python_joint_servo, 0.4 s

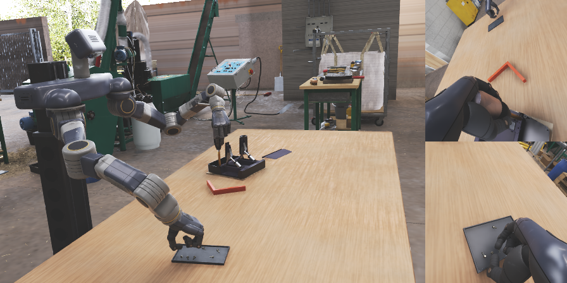R joints 48 79 -84 17 114 -83 -74, 564 -473 32, -19 8 -98, 73 68 -9, 3, tips 18 34 107, 19 59 108, 7 44 74, -10 40 66, -22 39 60. L joints 54 66 -52 82 86 -97 -49, 503 265 155, 1 3 -100, -36 93 2, 25, tips 25 -27 124, 23 -69 125, 5 -64 124, -10 -43 56, -22 -42 51. Torso joints 481. Base. Camera 914 -1442 580, -24 94 -23, 97 23 -6
right.servo_j([0.838, 1.384, -1.457, 0.303, 1.997, -1.442, -1.291])
right.gripper.move(0.003)
right.move_thumb(0.018, 0.034, 0.107)
right.move_index(0.019, 0.059, 0.108)
right.move_middle(0.007, 0.044, 0.074)
right.move_ring(-0.010, 0.040, 0.066)
right.move_little(-0.022, 0.039, 0.060)
left.servo_j([0.941, 1.144, -0.910, 1.437, 1.501, -1.697, -0.855])
left.gripper.move(0.025)
left.move_thumb(0.025, -0.027, 0.124)
left.move_index(0.023, -0.069, 0.125)
left.move_middle(0.005, -0.064, 0.124)
left.move_ring(-0.010, -0.043, 0.056)
left.move_little(-0.022, -0.042, 0.051)
torso.move(0.481)
base.move(0.000, 0.000, 0.000)

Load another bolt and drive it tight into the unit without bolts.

right.servo_j([0.835, 1.384, -1.457, 0.299, 1.997, -1.443, -1.292])
right.move_index(0.018, 0.059, 0.108)
right.move_little(-0.021, 0.039, 0.060)
left.servo_j([0.939, 1.138, -0.918, 1.430, 1.502, -1.703, -0.864])
left.gripper.move(0.010)
left.move_thumb(0.018, -0.063, 0.108)
left.move_index(0.021, -0.049, 0.119)
left.move_middle(0.006, -0.053, 0.119)
left.move_ring(-0.011, -0.042, 0.056)
left.move_little(-0.021, -0.042, 0.051)
